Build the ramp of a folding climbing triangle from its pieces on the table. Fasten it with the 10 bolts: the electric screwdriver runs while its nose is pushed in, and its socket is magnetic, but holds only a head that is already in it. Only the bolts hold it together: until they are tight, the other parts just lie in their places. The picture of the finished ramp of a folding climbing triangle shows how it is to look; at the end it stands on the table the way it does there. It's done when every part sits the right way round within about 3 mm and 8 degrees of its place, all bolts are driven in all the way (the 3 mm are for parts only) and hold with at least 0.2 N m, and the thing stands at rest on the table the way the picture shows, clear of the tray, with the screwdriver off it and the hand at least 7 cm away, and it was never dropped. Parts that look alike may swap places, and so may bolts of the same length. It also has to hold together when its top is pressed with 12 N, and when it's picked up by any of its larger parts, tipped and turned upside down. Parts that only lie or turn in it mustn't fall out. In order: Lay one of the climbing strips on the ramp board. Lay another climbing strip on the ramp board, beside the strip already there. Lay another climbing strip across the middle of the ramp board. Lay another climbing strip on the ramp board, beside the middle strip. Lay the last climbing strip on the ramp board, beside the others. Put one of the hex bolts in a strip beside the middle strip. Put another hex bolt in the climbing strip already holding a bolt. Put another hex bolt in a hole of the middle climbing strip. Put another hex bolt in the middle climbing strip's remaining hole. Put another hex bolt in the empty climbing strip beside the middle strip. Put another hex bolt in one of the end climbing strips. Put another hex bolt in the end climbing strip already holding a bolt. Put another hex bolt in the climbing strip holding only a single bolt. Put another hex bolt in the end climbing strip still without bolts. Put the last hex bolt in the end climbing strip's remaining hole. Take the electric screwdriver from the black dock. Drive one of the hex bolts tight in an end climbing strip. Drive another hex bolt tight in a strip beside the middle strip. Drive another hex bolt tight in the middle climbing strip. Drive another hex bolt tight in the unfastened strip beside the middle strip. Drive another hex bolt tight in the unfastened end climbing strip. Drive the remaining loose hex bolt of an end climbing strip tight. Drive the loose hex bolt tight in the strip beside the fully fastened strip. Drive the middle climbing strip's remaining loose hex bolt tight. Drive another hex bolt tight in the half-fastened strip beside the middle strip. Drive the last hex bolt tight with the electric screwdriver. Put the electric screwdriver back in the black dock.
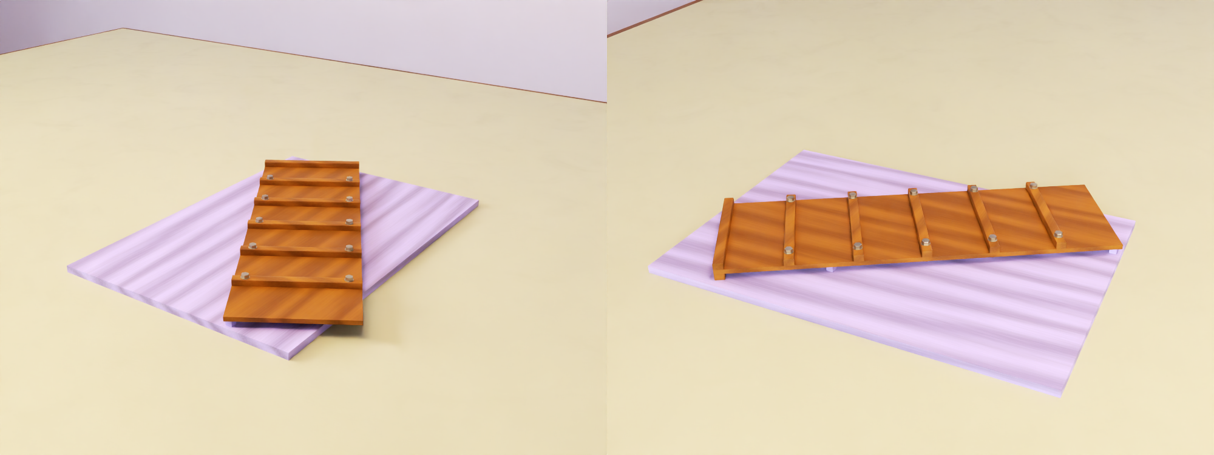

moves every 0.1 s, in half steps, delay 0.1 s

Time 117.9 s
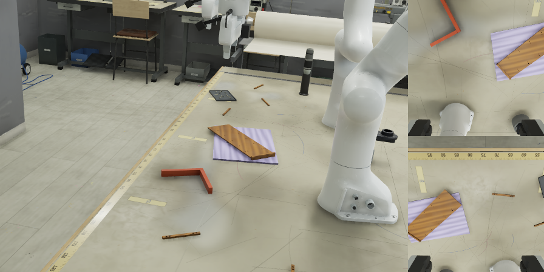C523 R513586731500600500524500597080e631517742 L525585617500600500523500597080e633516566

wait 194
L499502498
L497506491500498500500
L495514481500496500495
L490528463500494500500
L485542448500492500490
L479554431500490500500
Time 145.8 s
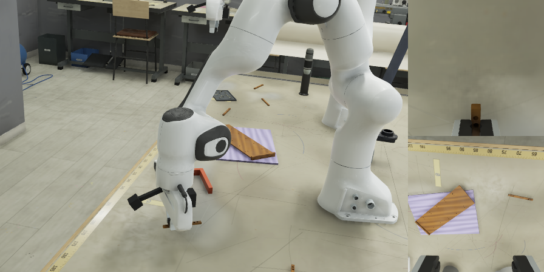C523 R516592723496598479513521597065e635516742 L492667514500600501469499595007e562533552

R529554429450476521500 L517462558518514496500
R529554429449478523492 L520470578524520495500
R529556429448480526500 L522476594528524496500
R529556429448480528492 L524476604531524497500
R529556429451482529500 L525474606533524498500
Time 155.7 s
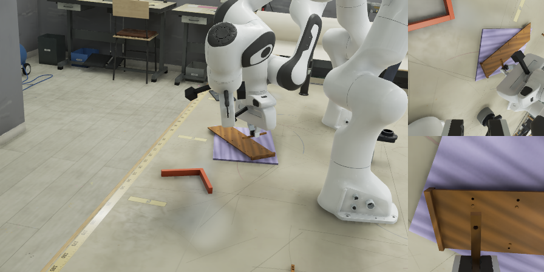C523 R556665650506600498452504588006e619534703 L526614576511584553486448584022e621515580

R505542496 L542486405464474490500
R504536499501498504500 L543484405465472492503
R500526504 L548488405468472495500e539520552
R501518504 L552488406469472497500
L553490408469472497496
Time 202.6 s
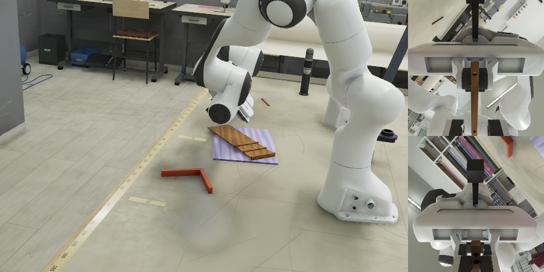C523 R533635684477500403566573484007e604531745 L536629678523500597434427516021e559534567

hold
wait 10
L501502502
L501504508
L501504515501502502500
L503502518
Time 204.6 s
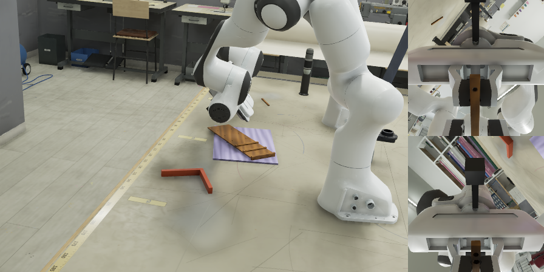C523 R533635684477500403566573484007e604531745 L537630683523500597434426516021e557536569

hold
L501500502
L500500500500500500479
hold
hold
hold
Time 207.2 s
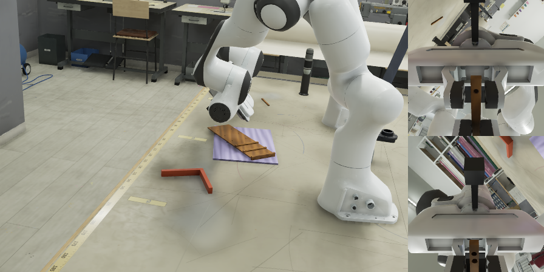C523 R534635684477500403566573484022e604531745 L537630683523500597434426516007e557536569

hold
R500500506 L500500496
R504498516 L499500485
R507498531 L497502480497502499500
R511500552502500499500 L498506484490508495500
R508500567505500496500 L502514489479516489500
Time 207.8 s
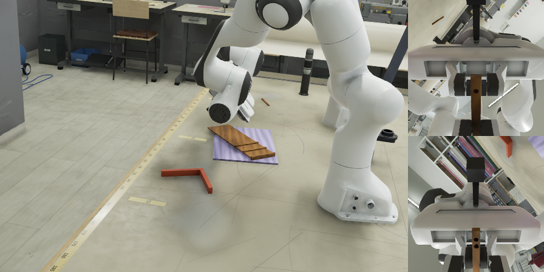C523 R535635688477500403566573484022e605530747 L537630680525502597434427518007e559534569

R504498573513500489500 L506522493467522485500
R498498573522500479500 L509528495456526484500
R489498573533502468500 L511534496446530486500
R484502572543506460500 L509538495439528491500
R482508573548510457500 L508540493435526497500
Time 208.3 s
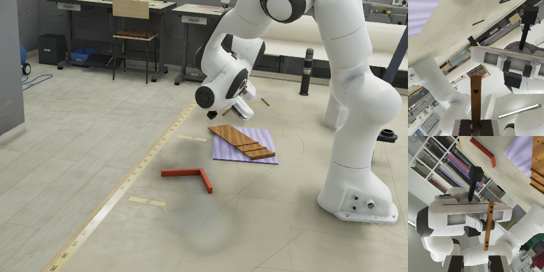C523 R534635707478523405579561496022e615524749 L539637678548531582434451557006e562532576

R484518578552514455500 L509542490433522504500
R487524580552518457500 L509544490431520511500
R490528581554520461500 L508544488432516519500
R498534580554522463500 L508544488436514528500
R502542578553526465503 L508544486439510538500
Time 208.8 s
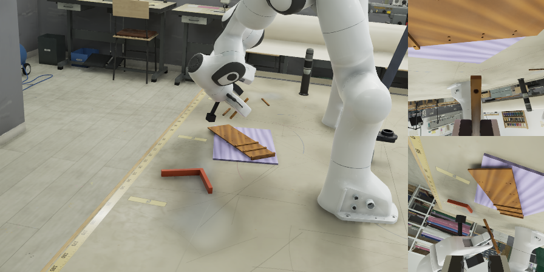C523 R531641728484569429597525503022e621521747 L541649676555573540448493585007e568530589

R506550579555528469500 L508548486445508546500
R510556577554528473500 L507548489455506555500
R512558579555530475496 L507546491467504559500
R516562577552530479500 L507546491480504555500
R518564570548528484500 L506546493490502542500
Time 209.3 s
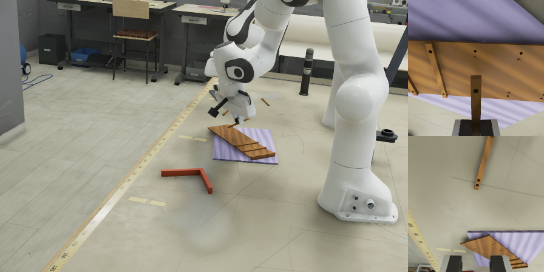C523 R534654750494596472598501482021e616523745 L542661673518598501451507587007e578529601

R518564559541522489500 L507546495498502529500
R515560539531516493500 L506542498
R511556524520510497500 L504536499500502504500
R506552511 L500526500
R502542506 L502516499
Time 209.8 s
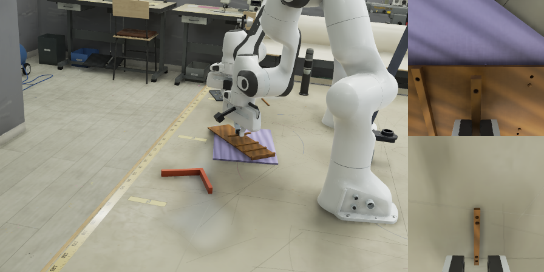C523 R538670762500600499594500466021e605530742 L543671672500600499451501587006e578533608

R501530502
R500516500
R502508499
hold
hold
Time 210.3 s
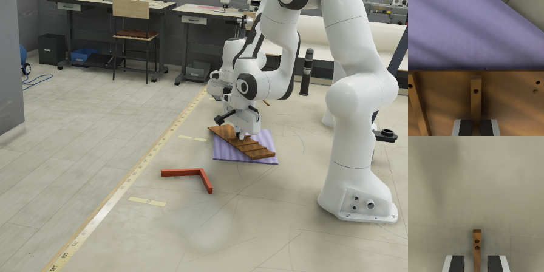C523 R538675762500600499594500466021e602533742 L543673672500600499451501587007e578534609

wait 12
R500502500
R500506500 L499502498
R500512500 L499504498
R500514500 L499506498
R500512500 L500504500
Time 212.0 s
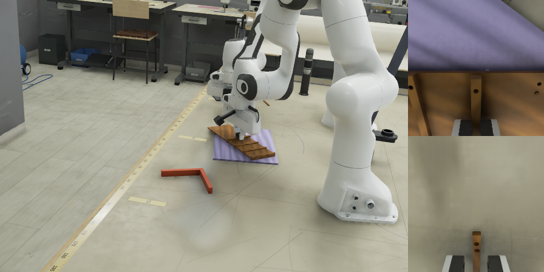C523 R538677762500600499594500466021e600534742 L543673672500600499451501587007e577534609

R498508501 L501502502
R500506500 L501502502
L500504500
R500502500
L500502500
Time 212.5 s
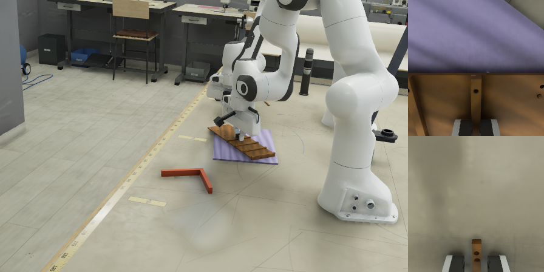C523 R538679762500600500594500466021e599535742 L543674672500600499451501587007e577535610

hold
L500502500
R500500500500500500479
hold
hold
hold
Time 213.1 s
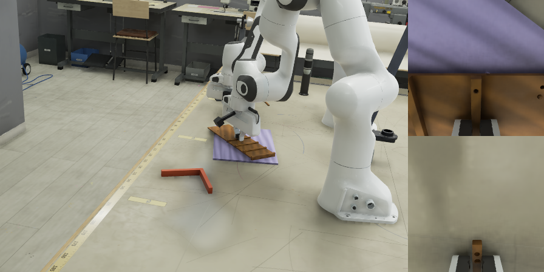C523 R538679762500600499594500466007e599535742 L543674672500600499451501587007e577535610

hold
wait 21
L499500498500500500514
L499500498500500500510
hold
hold
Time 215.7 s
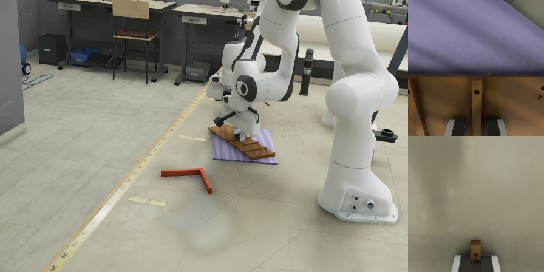C523 R538679762500600499594500466007e599535742 L543674672500600499451501587017e577535609

hold
R502492499 L501492502
R502482499 L500482500
R499460498 L502464499
R499442498 L503448497500500496500
R493430488492494501500 L509440490499500485500
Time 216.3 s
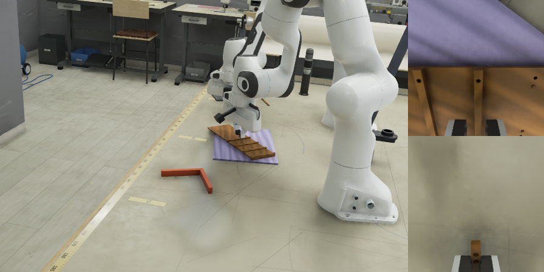C523 R538671762499600499594500466007e605530741 L544667672501600499451501587017e580531605

R488434474484490504500 L516446479498498471504
R481436456473484508500 L526450471505500456500
R479438437464478511500 L530446467515500443500
R474436424455474517500 L530442476530498442500
R476438417452472520500 L524442489545494449500
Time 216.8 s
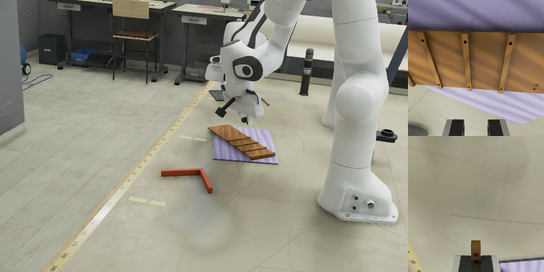C523 R534654749493596474598502482007e617523745 L550653665538592509454510588021e582524592

R479442414449470523500 L511446502556492462500
R483444410448470526500 L499450513565488474503
R488448411447472530500 L487456522567484486500
R492454411446476533500 L478462527567480492500
R497464412446478537500 L473464529566478499500
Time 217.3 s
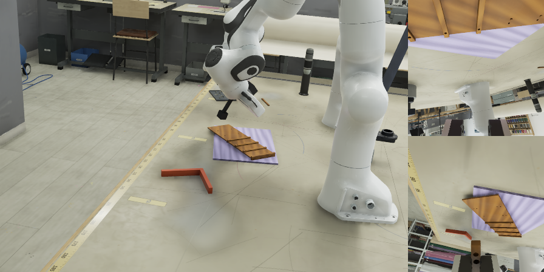C523 R530640725484572432597525503007e621521746 L549640669550563559444471578024e583521584

R501470410446478539500 L468468529566476501496
R507476410447480541500 L466468530566476505500
R512480412448484543500 L466470528564476506500
R514488418450490542500 L464472524560476505500
R518496423453494541500 L463478520553478506500e439530480
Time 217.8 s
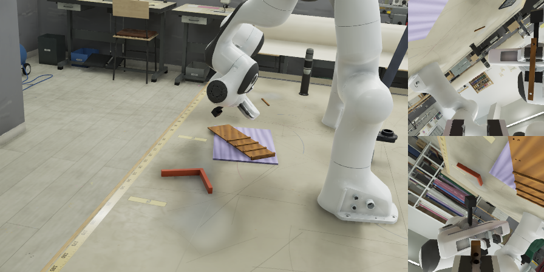C523 R532634702478526406580560498007e614524748 L541632676532520593434434537020e574525581

R517502432461496534500e449532502 L471484515540484504500
R512504442470498524500 L482488509527490503500
R505504449482498515500 L491494503513494501500
R497502452 L494498502
R492500462 L498500501
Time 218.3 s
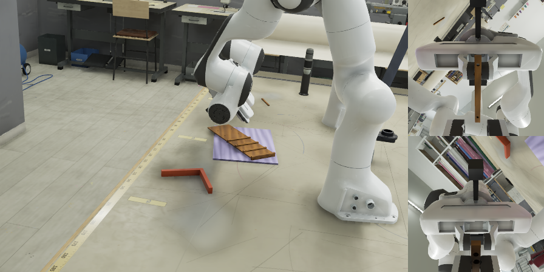C523 R534634687478500403566573485007e605530747 L536629678523501597434426516020e567529579

R495502476
R496502491500502500500
hold
R500500500
hold
hold
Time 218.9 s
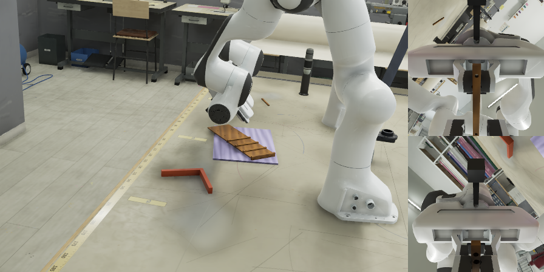C523 R533634683477500403566573485007e604531746 L536629678523501597434426516020e567529579

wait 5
L500500500502500499500
hold
L501500502
L500500506
L502500510
L503500514
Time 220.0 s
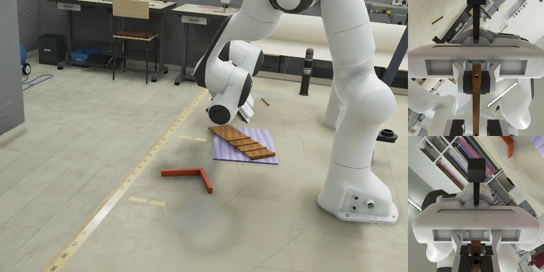C523 R533634683477500403566573485007e604531746 L536629678523500597434426515020e566530579

L504500518501502502500
L504500518
L503500514
L502500510
hold
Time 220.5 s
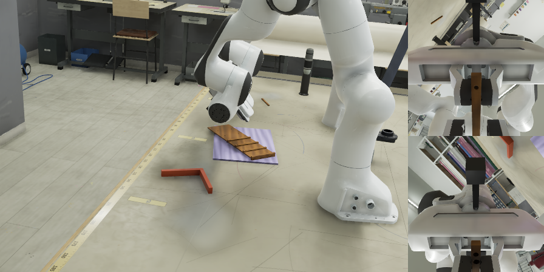C523 R533634683477500403566573485007e604531746 L537629682524500597435426516020e565531580

L501500504
L501500502502500499480
hold
hold
hold
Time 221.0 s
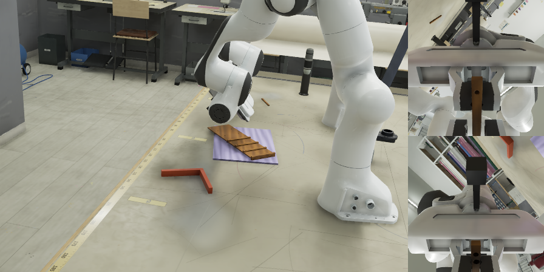C523 R533634683477500403566573485007e604531746 L537629683524499597434426515007e564531580

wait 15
R500500500500500500515
hold
hold
hold
hold
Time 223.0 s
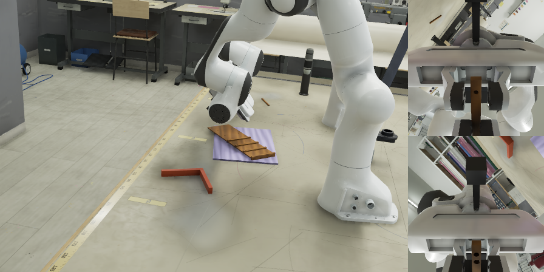C523 R533634683477500403566573485022e604531746 L538629683524499597434426515007e564531580

hold
R502500506 L499500496
R504500516 L495500487
R508502533 L493502481496500500500
R514502555 L492508484488502496500
R516504571503500497500 L492518495476508492500
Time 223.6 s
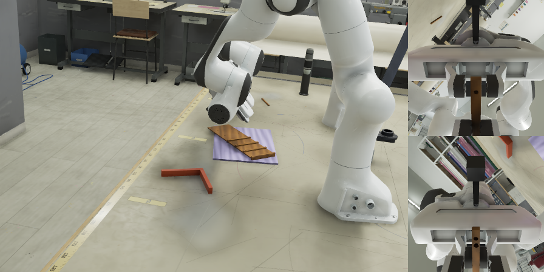C523 R535634688477500403566573485022e606530749 L536630680524501597434427517007e566530580

R517508579509498495500 L489528504463512488500
R516514584518498491500 L486538509450512487500
R514520589527500488500 L486546509440512488500
R517524592534502483500 L486548509435512492500
R521528597538502482500 L488550509433510497500
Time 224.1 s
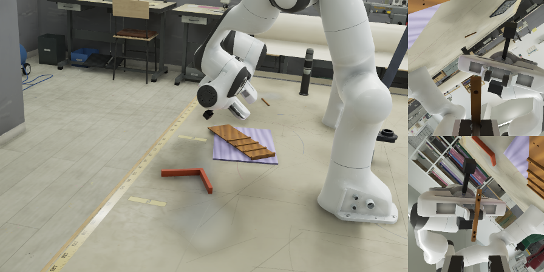C523 R539638710477517404572569495022e613526752 L533639682537536586430449551007e567530585

R525528602540502481500 L492550507433508504500
R528530605540504481500 L496548506433508510500
R530530602540504481500 L501548504436508517500
R531530600540504481500 L506548504439508525500
R533530599542506482500 L511548502442510534500
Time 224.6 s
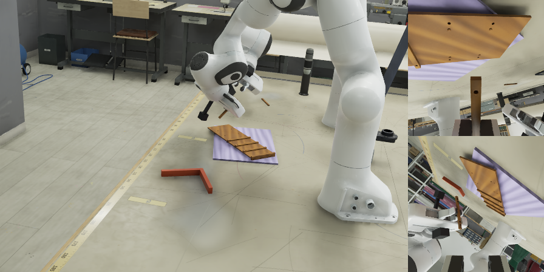C523 R546646737480552417583554514022e621521753 L532652683539579547437485576007e571532597

R535528600542506482500 L515544501447512541500
R539528599541506483500 L517540500454512543500
R543530597539508483500 L519536499462514542500
R545530596541508485503 L516536498473512536500
R545528598541508485500 L514538497482510526500
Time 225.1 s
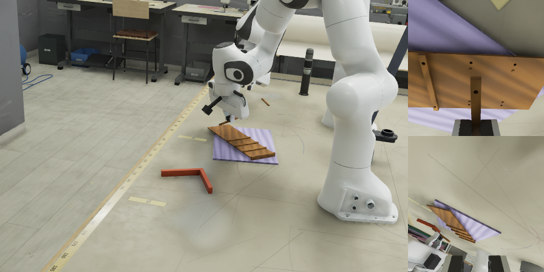C523 R557654763486580441591533524022e626519754 L536663684510599507448499585007e581534611

R545524598540508487500 L509540495489506515500
R549526597540508487500 L506538498
R550526593540508487496 L502530499
R553528589540510487500 L500520500
R553528585539510490500 L500510500
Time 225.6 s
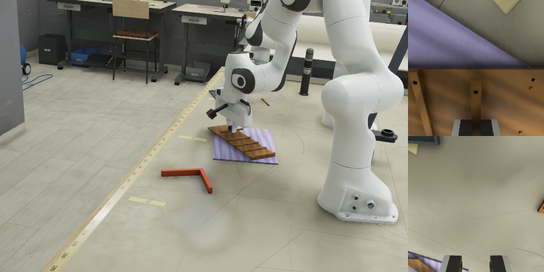C523 R569660788494596473596513525022e627520757 L537672683501600500451500587007e581538617

R552528577535508491500
R543530563530506493500
R532534546521504494500
R519540527514502497500
R507542512
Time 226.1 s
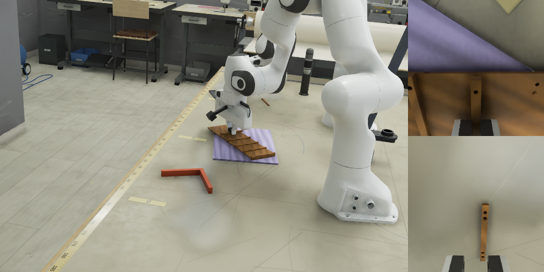C523 R581668805500600498598501520021e620523761 L537673683501600500451500587007e581538617

R501538504504500499500
R501526502
R500514500
hold
hold
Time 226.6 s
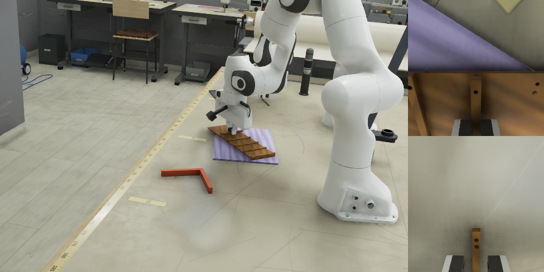C523 R581675806500600500598500520021e614527764 L537673683501600500451500587007e581538617

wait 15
L500502500
R503504501 L502504499
R503508501 L503504501
R503512501 L503504501
R500514500 L500504500
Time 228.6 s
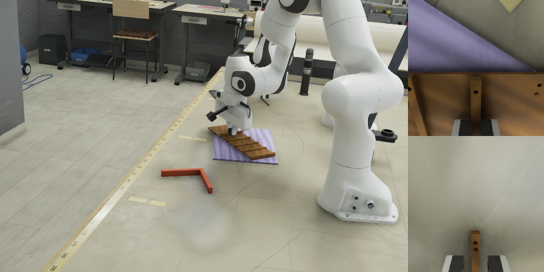C523 R581677806500600500598500520021e613528765 L537673683501600500451500587007e581539618

R500512500
R500508500 L499502498
R498504501 L500504500
hold
L500504500
